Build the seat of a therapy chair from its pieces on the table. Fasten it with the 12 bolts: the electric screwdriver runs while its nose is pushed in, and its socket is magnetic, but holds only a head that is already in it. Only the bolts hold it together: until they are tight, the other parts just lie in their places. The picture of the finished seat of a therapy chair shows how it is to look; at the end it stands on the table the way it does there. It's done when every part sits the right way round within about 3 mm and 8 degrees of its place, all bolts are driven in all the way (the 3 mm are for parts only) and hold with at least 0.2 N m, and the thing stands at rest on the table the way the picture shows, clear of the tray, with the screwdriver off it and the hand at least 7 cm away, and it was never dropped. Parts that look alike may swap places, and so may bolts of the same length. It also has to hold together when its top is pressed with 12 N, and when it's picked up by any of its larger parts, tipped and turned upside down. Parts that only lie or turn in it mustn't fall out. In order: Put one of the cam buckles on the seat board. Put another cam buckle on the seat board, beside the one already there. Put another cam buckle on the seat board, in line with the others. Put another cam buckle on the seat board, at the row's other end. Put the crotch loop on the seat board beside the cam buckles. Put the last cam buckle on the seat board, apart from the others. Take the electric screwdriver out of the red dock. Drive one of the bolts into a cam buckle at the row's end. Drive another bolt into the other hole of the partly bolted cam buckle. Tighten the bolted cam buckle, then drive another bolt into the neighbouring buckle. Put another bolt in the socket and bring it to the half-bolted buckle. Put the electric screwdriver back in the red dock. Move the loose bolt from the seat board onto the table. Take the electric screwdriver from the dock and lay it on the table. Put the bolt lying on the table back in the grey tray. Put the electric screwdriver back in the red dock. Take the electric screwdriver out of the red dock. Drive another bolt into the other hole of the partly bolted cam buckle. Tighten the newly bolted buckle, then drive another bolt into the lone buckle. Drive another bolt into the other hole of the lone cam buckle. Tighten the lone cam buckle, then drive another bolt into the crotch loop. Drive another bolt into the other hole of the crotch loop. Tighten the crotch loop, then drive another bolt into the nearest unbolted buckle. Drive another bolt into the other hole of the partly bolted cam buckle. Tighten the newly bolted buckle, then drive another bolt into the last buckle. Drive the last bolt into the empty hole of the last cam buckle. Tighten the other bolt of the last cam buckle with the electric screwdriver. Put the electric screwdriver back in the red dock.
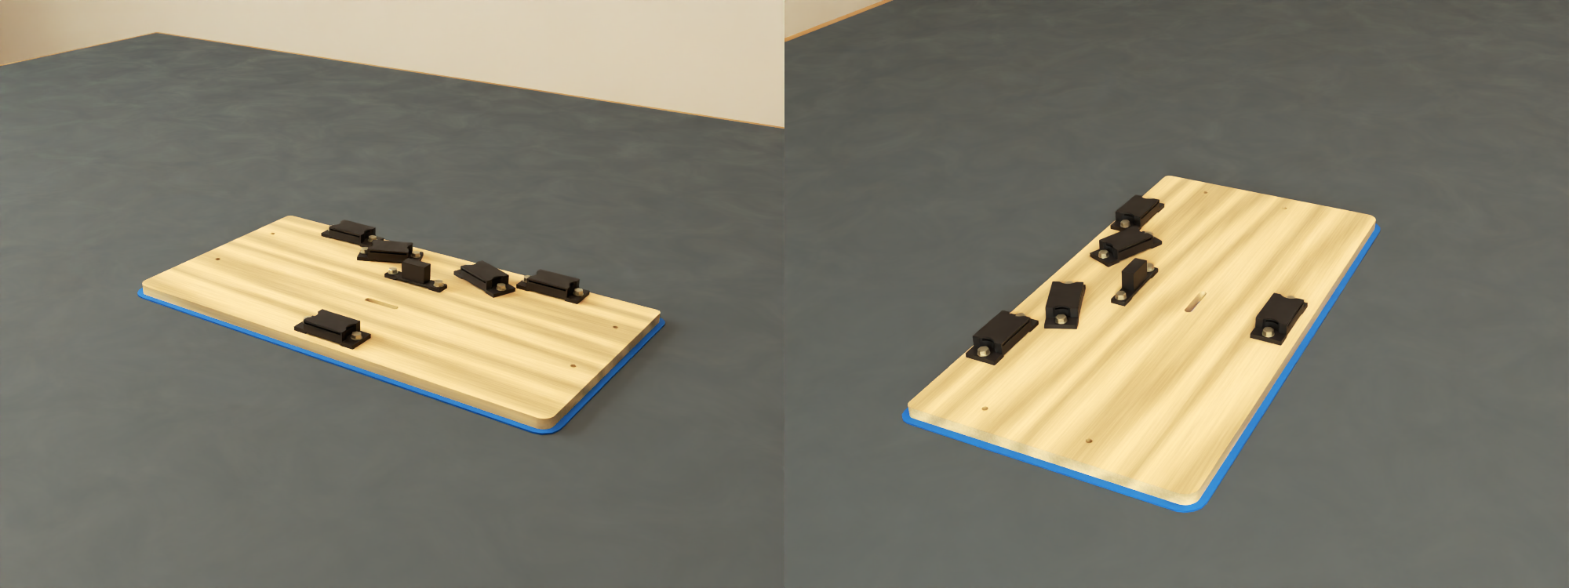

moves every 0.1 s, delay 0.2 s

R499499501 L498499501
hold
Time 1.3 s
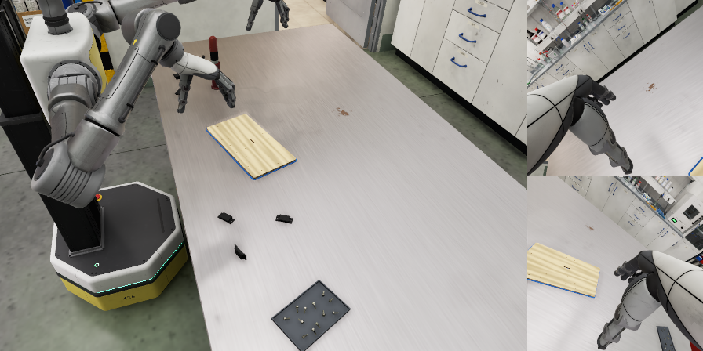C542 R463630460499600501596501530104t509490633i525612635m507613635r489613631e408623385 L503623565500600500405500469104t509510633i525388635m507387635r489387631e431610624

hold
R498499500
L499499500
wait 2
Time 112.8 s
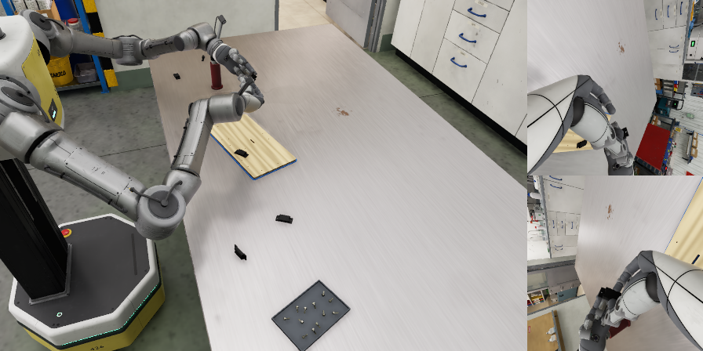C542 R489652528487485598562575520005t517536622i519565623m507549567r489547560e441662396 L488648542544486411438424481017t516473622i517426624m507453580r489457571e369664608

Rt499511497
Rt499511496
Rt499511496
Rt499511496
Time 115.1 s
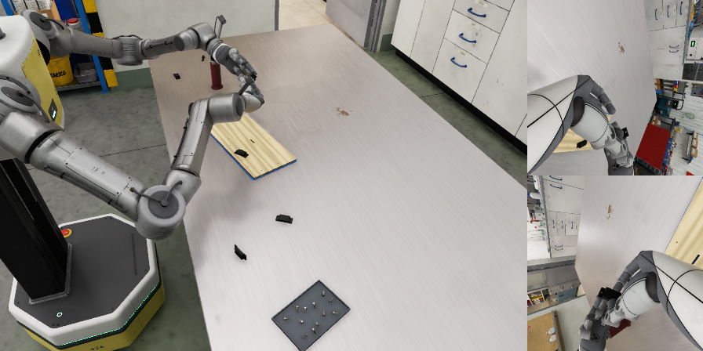C542 R489652528487485598562575520005t517536622i519565623m507549567r489547560e441662396 L488648542544486411438424481017t516473622i517426624m507453580r489457571e369664608

R498502496494497498500t499511496 L487499504504500505500t500494499i501507498m500500498r500500499
R495504493488494495500t499511496 L475498509508501510500t501488497i502512496m500500496r500500497
R492508490482490492500t499511496 L463497515513502516500t500500501i500499500m500499500r500500501
R491510488477488490500t498511497 L456498519516503520500t499504501m500500502
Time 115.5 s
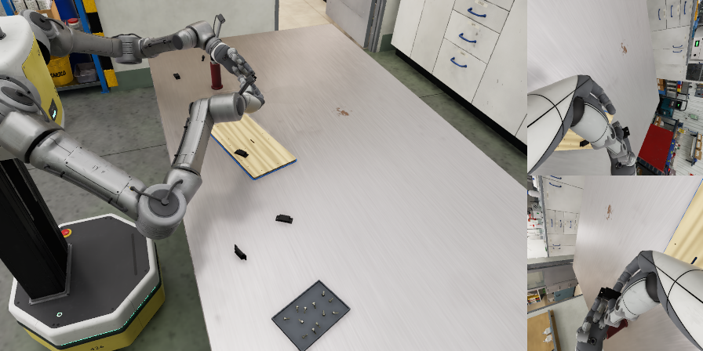C542 R488653527483492598564575517005t517536622i519565623m507549567r489547560e444656394 L484648543545492411443421478012t516470622i518430623m507453579r489457570e366660612

R491512487475488489500t498511497 L453500520518505522500
R491514488475488488500t498511497 L453502521518506522500
R491515489476487486500t498511496 L454502523517507520500
R491516489477487485500t498511496 L456504525516508518500
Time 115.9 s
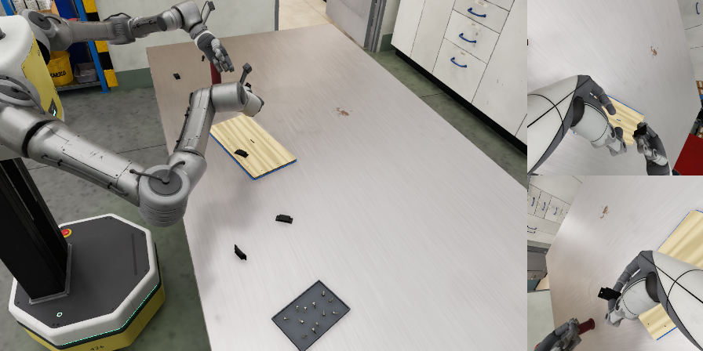C542 R484660521469527591573568505005t517536622i519565623m507549567r489547560e449638392 L466650552538526411466415461014t516471622i518427623m507453580r489457572e359640623

R490517489477487484500t498511496 L458507527516509517500
R489518489478487483500t498511496 L461509529516510514500
R488519490480488482500t498511496e506486511 L466511531516511511500
R487520490480488481500t498511497i502489495 L471512534515511508500
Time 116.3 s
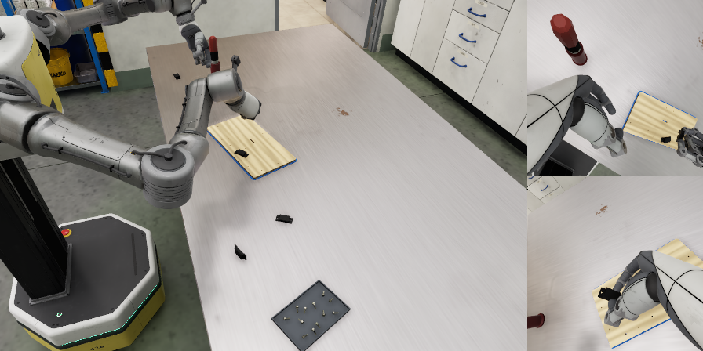C542 R480670516464563568587550500005t517536622i519565623m507549567r489547560e453630395 L446654563520553418482419443015t516471622i518427623m507453580r489457572e352627628

R487522489481488480500t498511497 L475512537515512504500
R487523489483488480500t498511497 L477512540515512501500
R487523490484488480500t498511496 L478512542514512499500
R489521492487490482500t498511496 L479513542515514496500
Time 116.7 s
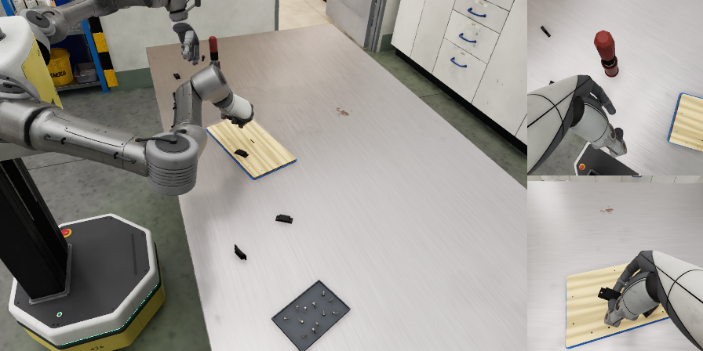C542 R476681510477588541597523506005t517536622i519565623m507549567r489547560e454628399 L434660579502572430478432430015t516471622i518427623m507453580r489457572e343621631

R492515494491493487500t498511496 L479515541516517492500
R495509495495496493500t498511496 L478516540516519489500
R497503497498498497500t498511496 L478516540516520488500e454481500
Rt498511496e501498502 L477517539516521487500
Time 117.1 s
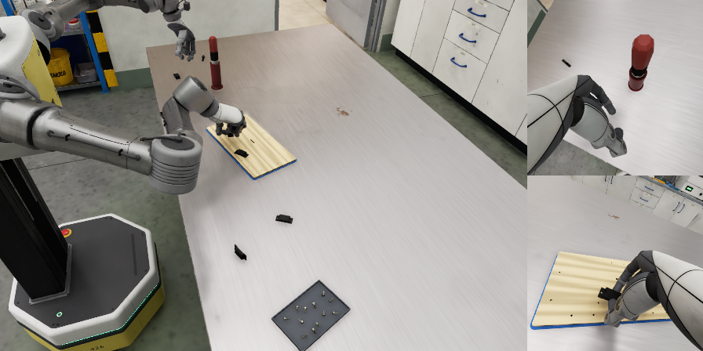C542 R473689506495597522599502517005t517536622i519565623m507549567r489547560e454631401 L424668599494586449456452424015t516471622i518427623m507453580r489457572e327617633

R500499499t498511497 L475519538514521486500
Rt498511497 L472520536512520485500
Rt498511497 L471523534511519485500
Rt498511496 L475519528509516487500
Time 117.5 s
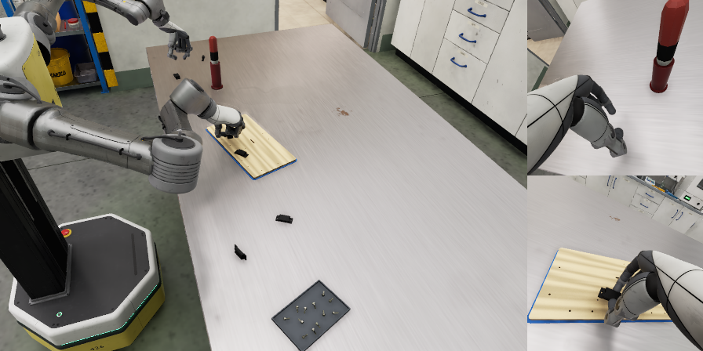C542 R472689506496598521598500518005t517536622i519565623m507549567r489547560e454630401 L414677617499595470427479435015t516471622i518427623m507453580r489457572e306602630

Rt498511496 L483513519506512491500
Rt498511496 L490507511503507495500
Rt498511496 L495503504
Rt498511496 L498500500500500499500
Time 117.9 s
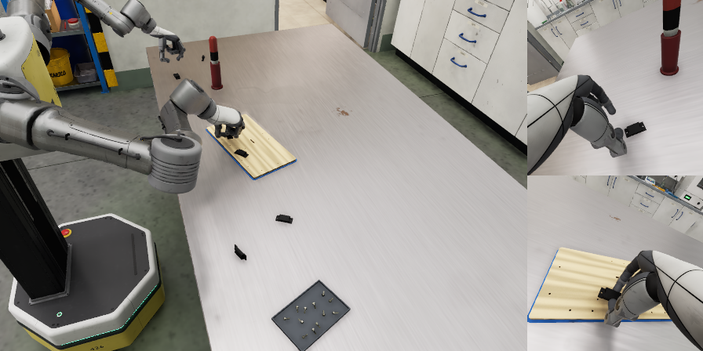C542 R472690505496598521598500518005t517536622i519565623m507549567r489547560e454630401 L405684629508598481412498452015t516471622i518427623m507453580r489457572e300592626

Rt498511496
Rt498511497
Rt498511497
Rt498511497
